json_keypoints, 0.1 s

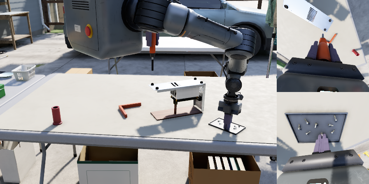R 502 -236 17, -11 -3 -99, 29 -96 0, 2. L 344 131 382, 0 0 -100, -100 -1 0, 35. Base. Camera -522 -924 642, 55 75 -36, 80 -60 -2
{"right": {"points": [516.0, -231.9, 135.7, 499.1, -225.7, 16.6, 505.4, -246.5, 16.6]}, "left": {"points": [343.7, 130.6, 501.7, 316.2, 130.3, 381.7, 370.8, 130.8, 381.6]}, "base": [0.0, 0.0, 0.000]}

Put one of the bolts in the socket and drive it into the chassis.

{"right": {"points": [515.5, -231.5, 134.7, 498.9, -226.1, 15.6, 504.7, -245.3, 15.6]}, "left": {"points": [343.7, 130.9, 502.5, 321.2, 130.5, 382.6, 365.8, 130.9, 382.5]}, "base": [-0.3, 0.0, 0.000]}
